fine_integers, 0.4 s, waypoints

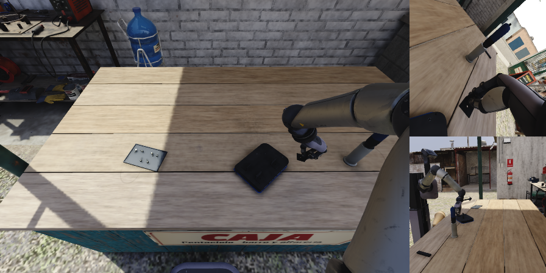R 475 -355 92, -1 -3 -100, -20 -98 3, 0, tips 12 33 104, 20 44 106, 5 43 105, -8 36 47. Base. Head 0 50. Camera 128 -2 605, 64 0 -77, 0 -100 0
47479,-35546,9199,30974,-3172,-60,0,1238,3321,10408,2012,4419,10601,504,4262,10494,-848,3589,4668,0,0,0,-6,8712

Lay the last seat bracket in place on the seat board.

50849,-26454,8481,29200,-10640,-290,0,1261,4417,10009,1903,3989,10456,424,3616,10146,-847,3593,4660,1,18,0,-4,8712
